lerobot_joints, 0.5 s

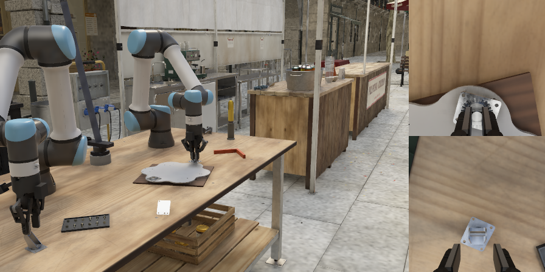R joints -54 11 121 132 90 106, 443 -728 78, 0 0 -100, -34 94 0, 38. L joints 20 12 122 134 91 115, 457 140 64, 0 1 -100, 100 9 0, 11. Camera 1423 -1412 576, -49 84 -23, 86 50 -2
{"right_j1.pos": -54.5, "right_j2.pos": 11.1, "right_j3.pos": 120.8, "right_j4.pos": 131.9, "right_j5.pos": 90.2, "right_j6.pos": 105.6, "right_grip.pos": 45, "left_j1.pos": 19.5, "left_j2.pos": 12.1, "left_j3.pos": 122.2, "left_j4.pos": 134.0, "left_j5.pos": 90.7, "left_j6.pos": 114.7, "left_grip.pos": 13}

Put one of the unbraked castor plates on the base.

{"right_j1.pos": -54.8, "right_j2.pos": 14.7, "right_j3.pos": 123.0, "right_j4.pos": 137.8, "right_j5.pos": 89.5, "right_j6.pos": 104.8, "right_grip.pos": 45, "left_j1.pos": 19.3, "left_j2.pos": 13.5, "left_j3.pos": 123.5, "left_j4.pos": 137.0, "left_j5.pos": 90.2, "left_j6.pos": 114.4, "left_grip.pos": 9}
